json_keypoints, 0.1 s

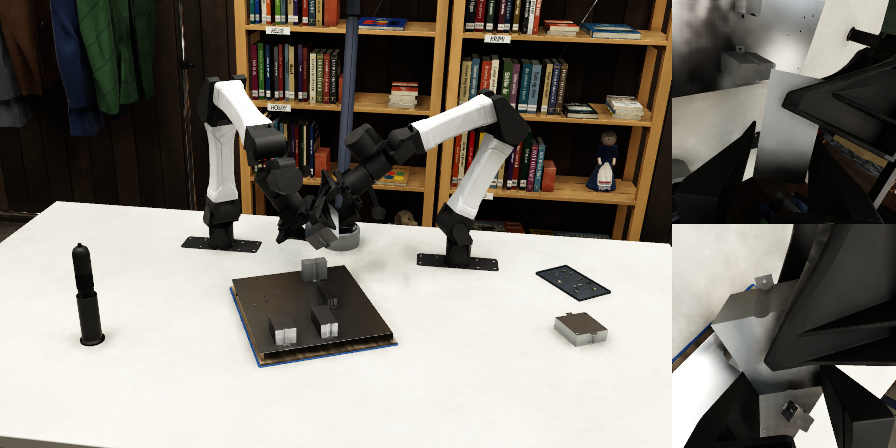R 246 -13 141, -9 57 -82, 6 82 57, 60. L 211 -12 153, 20 -75 -63, 33 -55 76, 60. Camera 1689 208 791, -91 -12 -40, -14 99 2
{"right": {"points": [256.6, -81.4, 239.2, 243.6, -46.1, 118.4, 248.1, 19.9, 163.9]}, "left": {"points": [187.0, 77.8, 228.9, 224.2, -34.2, 183.6, 198.1, 9.9, 122.8]}}

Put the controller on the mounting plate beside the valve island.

{"right": {"points": [254.4, -85.0, 237.9, 240.4, -46.8, 119.7, 245.0, 11.3, 158.8]}, "left": {"points": [184.2, 87.3, 237.6, 221.6, -24.7, 192.5, 195.8, 19.4, 131.6]}}
